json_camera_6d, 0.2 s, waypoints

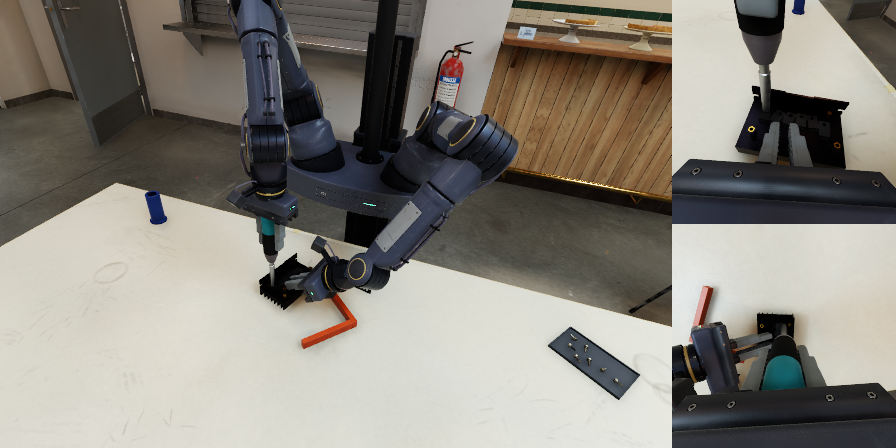R -142 38 809, -7 83 55, -87 -32 38, 33. L -103 140 880, -75 19 63, 49 -47 73, 11. Base. Camera 1420, 6 -82 -57
{"right": {"position": [-0.142, 0.038, 0.809], "rotation": [-0.491, 0.456, -0.742, -0.869, -0.321, 0.377], "gripper": 0.033}, "left": {"position": [-0.103, 0.140, 0.880], "rotation": [-0.440, -0.859, -0.261, 0.489, -0.473, 0.733], "gripper": 0.011}, "base": [0.000, 0.000, 0.000]}

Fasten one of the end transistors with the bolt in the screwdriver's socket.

{"right": {"position": [-0.143, 0.039, 0.811], "rotation": [-0.491, 0.459, -0.740, -0.869, -0.322, 0.376], "gripper": 0.000}, "left": {"position": [-0.102, 0.144, 0.883], "rotation": [-0.449, -0.857, -0.253, 0.488, -0.473, 0.733], "gripper": 0.011}, "base": [0.000, 0.000, 0.000]}
